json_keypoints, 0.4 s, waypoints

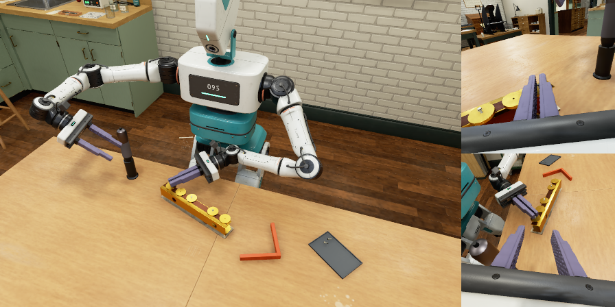R 459 -251 215, -15 81 -56, 97 0 -26, 50. L 406 -65 78, 71 -68 -17, -69 -73 3, 6. Base. Camera 1102 401 895, -73 -25 -64, -34 94 2
{"right": {"points": [477.5, -348.9, 282.3, 425.6, -251.1, 224.2, 492.9, -251.1, 206.0]}, "left": {"points": [320.6, 16.6, 98.7, 397.1, -74.6, 78.7, 415.0, -55.8, 78.0]}, "base": [0.0, 0.0, 0.000]}

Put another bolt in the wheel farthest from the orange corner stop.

{"right": {"points": [477.0, -348.7, 283.6, 425.0, -251.5, 224.8, 492.2, -251.9, 206.1]}, "left": {"points": [320.3, 16.5, 97.7, 393.0, -79.0, 78.6, 419.1, -51.4, 78.0]}}
